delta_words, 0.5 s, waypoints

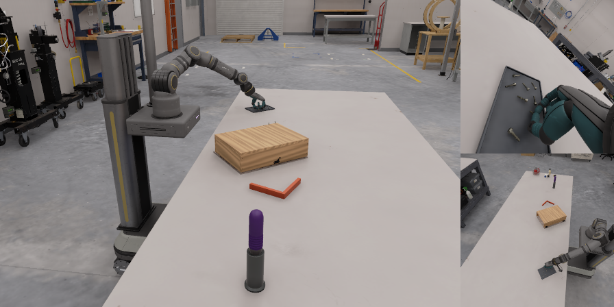R 160 604 2027, 0 100 8, 100 0 -6, 0, tips 15 34 89, 16 45 90, 5 37 55. Base. Camera 607, 0 40 92, 100 1 0

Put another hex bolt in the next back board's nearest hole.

R up 17 tipaway 0t500501500i500498499m500500500 B500500500
